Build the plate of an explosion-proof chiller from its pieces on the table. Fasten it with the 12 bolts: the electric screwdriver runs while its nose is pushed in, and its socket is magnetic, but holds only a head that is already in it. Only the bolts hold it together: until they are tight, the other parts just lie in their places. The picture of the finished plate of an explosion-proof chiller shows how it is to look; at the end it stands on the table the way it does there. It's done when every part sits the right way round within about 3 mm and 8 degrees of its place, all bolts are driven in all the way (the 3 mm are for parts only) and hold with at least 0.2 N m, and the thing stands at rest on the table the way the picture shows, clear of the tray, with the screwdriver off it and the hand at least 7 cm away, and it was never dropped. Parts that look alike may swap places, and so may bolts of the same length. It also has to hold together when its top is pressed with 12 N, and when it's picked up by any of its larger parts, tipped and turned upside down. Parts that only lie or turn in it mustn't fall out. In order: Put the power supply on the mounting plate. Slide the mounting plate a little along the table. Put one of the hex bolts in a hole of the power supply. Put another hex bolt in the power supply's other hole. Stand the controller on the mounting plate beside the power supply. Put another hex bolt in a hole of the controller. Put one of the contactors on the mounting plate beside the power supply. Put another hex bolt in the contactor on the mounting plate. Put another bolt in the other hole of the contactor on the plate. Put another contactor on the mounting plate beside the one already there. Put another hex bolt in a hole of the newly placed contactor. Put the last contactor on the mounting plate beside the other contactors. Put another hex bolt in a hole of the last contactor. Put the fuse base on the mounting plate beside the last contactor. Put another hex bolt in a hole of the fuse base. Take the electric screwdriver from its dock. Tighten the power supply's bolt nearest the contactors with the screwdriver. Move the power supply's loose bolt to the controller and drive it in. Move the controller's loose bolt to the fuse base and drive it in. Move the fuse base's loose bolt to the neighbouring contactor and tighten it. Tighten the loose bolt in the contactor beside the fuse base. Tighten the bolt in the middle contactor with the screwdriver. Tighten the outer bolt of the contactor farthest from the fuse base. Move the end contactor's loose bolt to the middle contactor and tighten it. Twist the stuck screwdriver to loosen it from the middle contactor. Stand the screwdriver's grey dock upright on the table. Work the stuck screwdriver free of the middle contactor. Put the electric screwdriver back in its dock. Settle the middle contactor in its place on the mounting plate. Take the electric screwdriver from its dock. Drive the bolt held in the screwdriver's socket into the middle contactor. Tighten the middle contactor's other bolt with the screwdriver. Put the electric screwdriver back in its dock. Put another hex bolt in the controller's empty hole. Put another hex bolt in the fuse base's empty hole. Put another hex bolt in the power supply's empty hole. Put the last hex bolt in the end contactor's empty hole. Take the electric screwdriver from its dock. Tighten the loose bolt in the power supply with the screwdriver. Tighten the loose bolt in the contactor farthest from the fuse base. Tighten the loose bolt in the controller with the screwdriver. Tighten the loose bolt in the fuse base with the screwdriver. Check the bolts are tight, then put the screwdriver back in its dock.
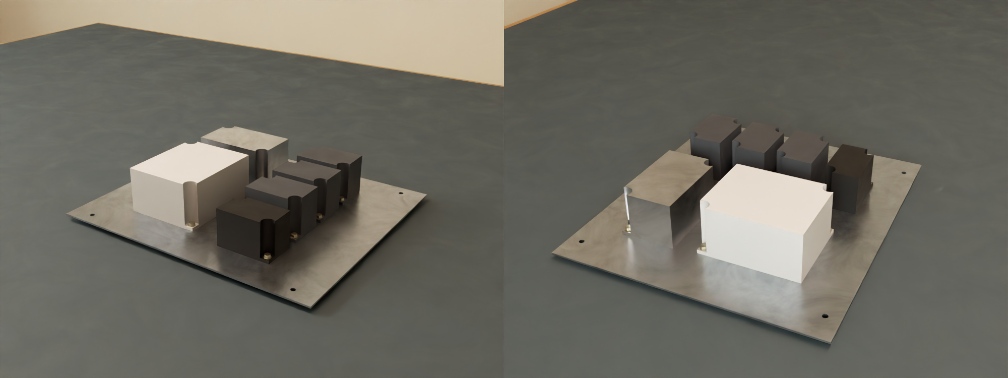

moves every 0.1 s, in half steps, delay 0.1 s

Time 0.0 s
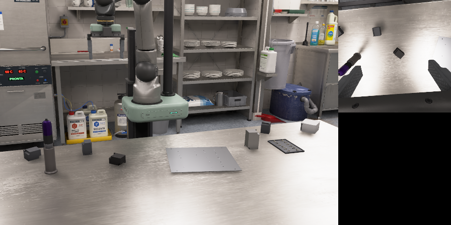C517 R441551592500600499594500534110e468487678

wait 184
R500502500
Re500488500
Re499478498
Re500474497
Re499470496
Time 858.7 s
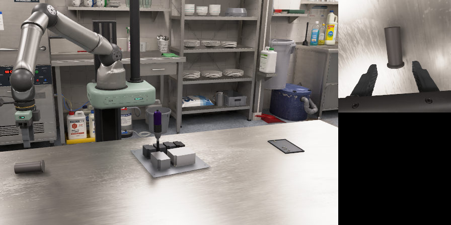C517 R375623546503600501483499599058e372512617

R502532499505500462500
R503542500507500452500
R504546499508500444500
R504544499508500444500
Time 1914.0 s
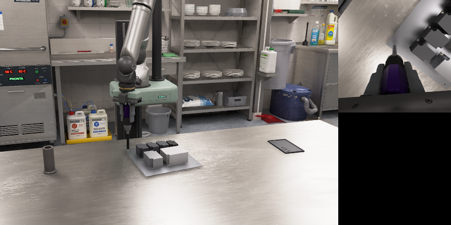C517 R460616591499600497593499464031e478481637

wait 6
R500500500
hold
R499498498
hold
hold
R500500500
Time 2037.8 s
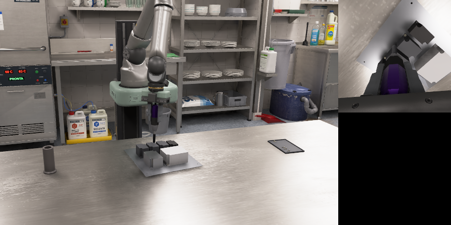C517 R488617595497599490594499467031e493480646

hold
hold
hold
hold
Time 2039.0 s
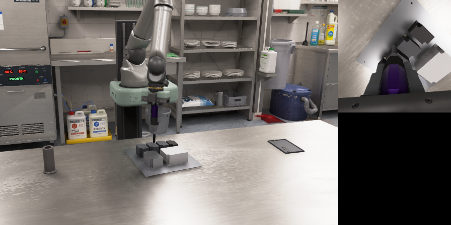C517 R488617595497599490594499467031e493480646

hold
hold
hold
hold
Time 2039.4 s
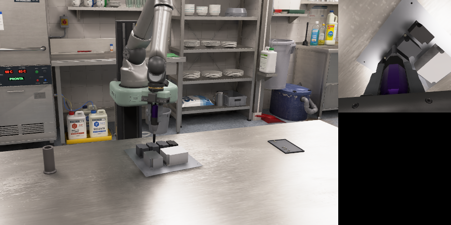C517 R488617595497599490594499467031e493480646

hold
hold
hold
hold
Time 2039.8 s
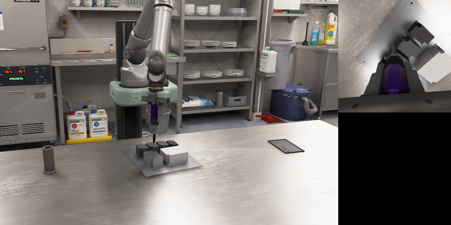C517 R488617595497599490594499467031e493480646

hold
hold
hold
hold
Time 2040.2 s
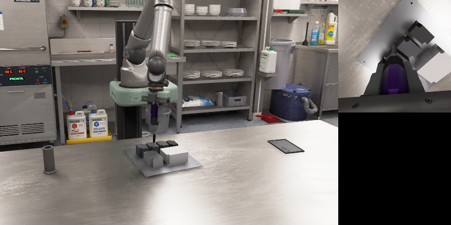C517 R488617595497599490594499467031e493480646

hold
R500500500500496500500
R500498497500490500500
R500496497501486502500
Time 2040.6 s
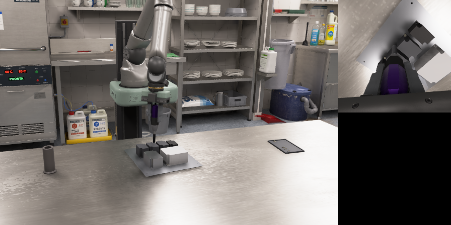C517 R488617595497599489595500468031e493480646

R499496496501482502500
R497498497500484500500
R497500500
R498502501500496500500
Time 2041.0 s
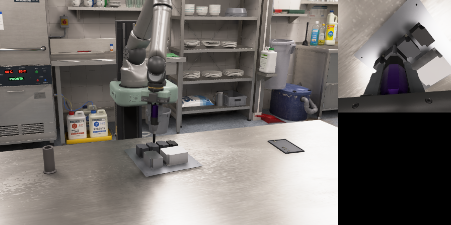C517 R488617594498599490598500479031e491480645

R501502502498492501500
R501502502500488503500
R501502502501484502500
R500500500501480502500
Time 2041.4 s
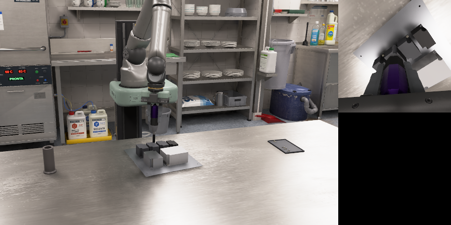C517 R488618595497599489599501487031e491480645

R498498501501480502500
R499498498501480502500
R499500498501480502500
R500500497501480502500
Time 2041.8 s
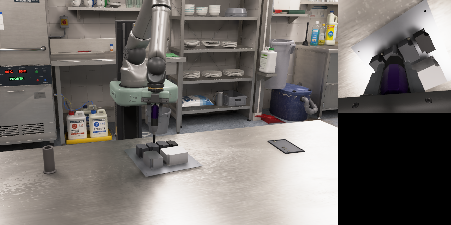C517 R488618595498599490600502501031e489480644

R500498497500480503500
R502498496498480501500
R503498497498480501500
R503498497498480501500
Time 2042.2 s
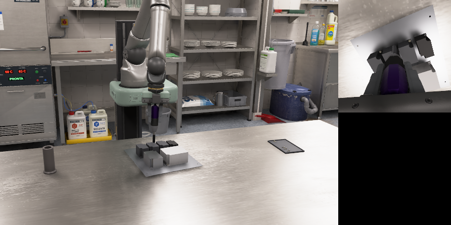C517 R488618595498600491598504519031e488480643

R504498499498480501500
R503498500499480498500
R501498502499480498500
R501498504499480498500
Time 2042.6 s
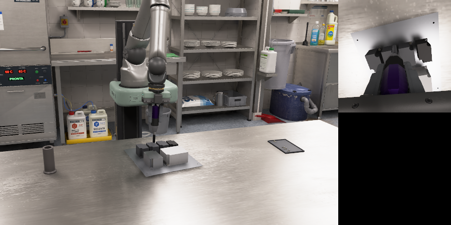C517 R489618595498600491595505532031e487480643

R500498503500480500500
R498498501500480500500
R497498500502482499500
R497498500500482500500
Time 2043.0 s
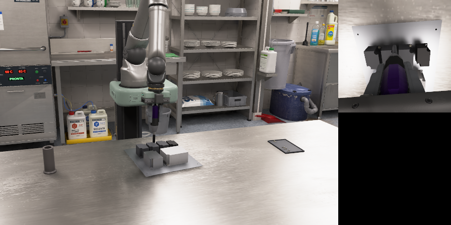C517 R489618596499599490589506546031e485479642

R497498497501480502500
R499498496501480502500
R502498496500482503500
R502498499498486501500
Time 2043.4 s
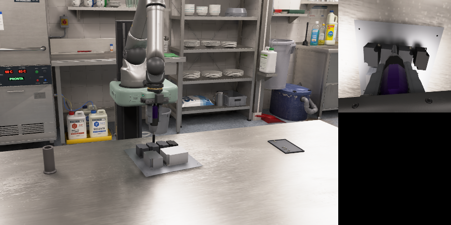C517 R488618596500600492581505559031e482479641

R502500499497492500500
R500500500497496500500
R503500500
hold
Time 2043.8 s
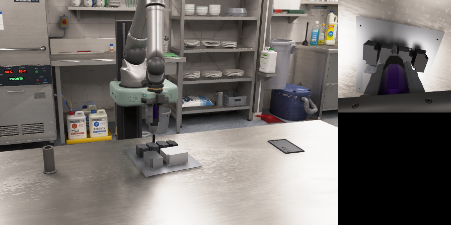C517 R488618596500600492576506565031e482479641

hold
hold
hold
hold
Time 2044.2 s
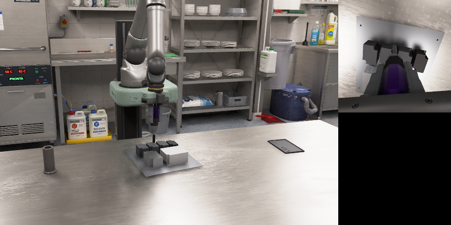C517 R488618596499600491576506565031e483479641

hold
hold
hold
hold
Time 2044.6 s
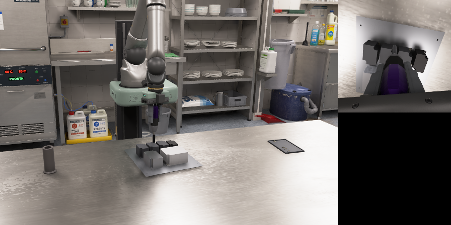C517 R488618596499600491576506565031e483479641

hold
hold
hold
hold
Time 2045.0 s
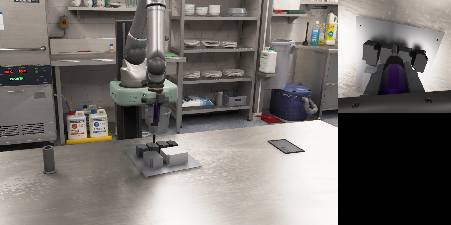C517 R488618596499600491576506565031e483479641

hold
hold
hold
hold
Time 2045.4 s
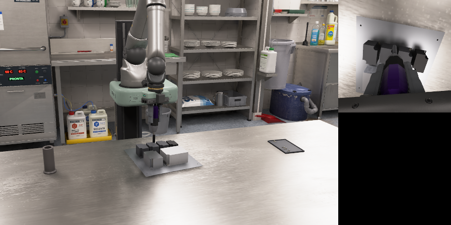C517 R488618596499600491576506565031e483479641

hold
hold
hold
hold
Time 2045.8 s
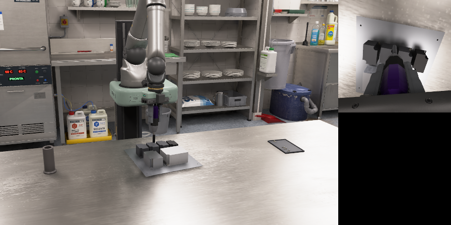C517 R489618596499600491576506565031e483479641

hold
hold
hold
hold
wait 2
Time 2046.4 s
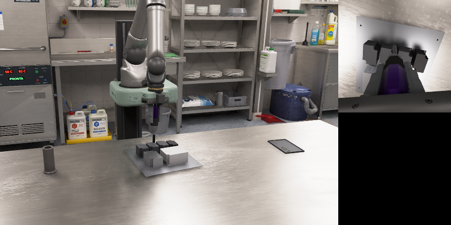C517 R489618596499600491576506565031e483479641

hold
hold
hold
hold
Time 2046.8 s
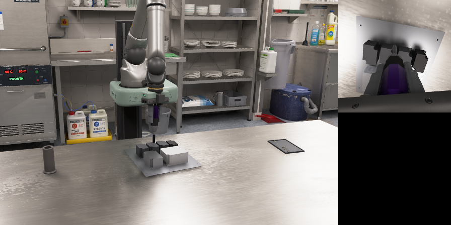C517 R489618596499600491576506565031e483479641

hold
hold
hold
hold
hold
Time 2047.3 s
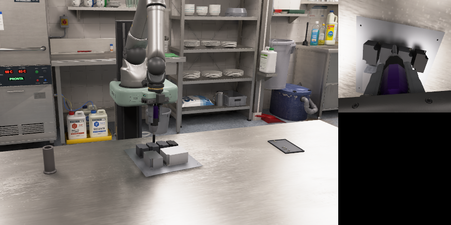C517 R489618596499600491576506565031e483479641

hold
hold
hold
hold
